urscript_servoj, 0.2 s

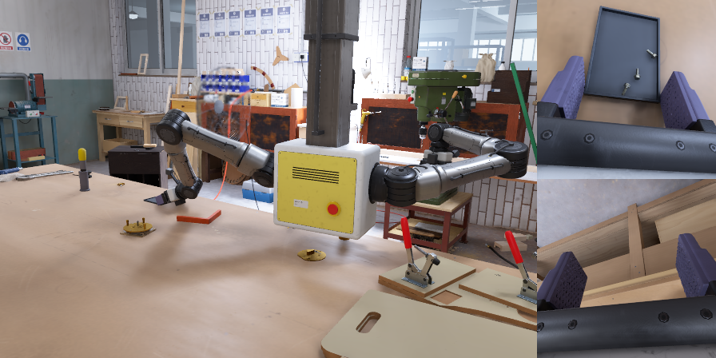R joints 108 53 -93 109 109 -98 77, 468 -262 171, -8 3 -100, -34 -94 0, 93. L joints 41 126 -98 119 5 -59 -38, 106 776 22, 12 90 -43, 99 -13 0, 78. Torso joints 123. Base. Camera -1394 -564 557, 85 48 -22, 49 -87 1
servoj([1.8871, 0.9305, -1.6314, 1.8997, 1.8966, -1.7134, 1.3395]) # right
rq_move(3) # right
servoj([0.7089, 2.1945, -1.7091, 2.0834, 0.0849, -1.0362, -0.6682]) # left
rq_move(44) # left
set_torso([0.123])
set_base([0.000, 0.000, 0.0000])

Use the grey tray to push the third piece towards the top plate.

servoj([1.8863, 0.9262, -1.6310, 1.8987, 1.8971, -1.7110, 1.3427]) # right
servoj([0.7048, 2.1811, -1.6995, 2.0354, 0.0921, -1.0083, -0.6750]) # left
rq_move(71) # left
set_base([0.000, 0.000, 0.0001])
